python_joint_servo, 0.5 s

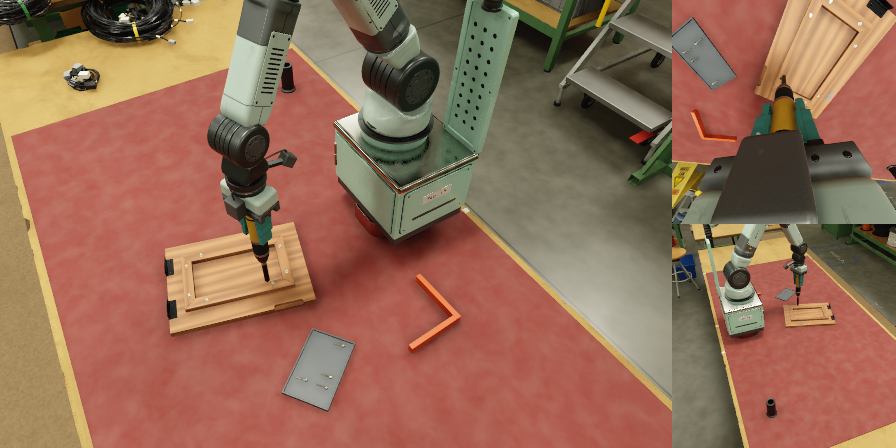R joints -4 25 9 125 -8 30 -1, 375 53 969, 1 0 -100, 36 -93 0, 32. Camera 552 655 1690, -33 -57 -76, -86 51 -1
arm.servo_j([-0.077, 0.445, 0.164, 2.180, -0.136, 0.526, -0.023])
arm.gripper.move(0.032)

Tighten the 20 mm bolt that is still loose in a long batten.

arm.servo_j([-0.094, 0.437, 0.163, 2.204, -0.137, 0.509, -0.005])
arm.gripper.move(0.000)
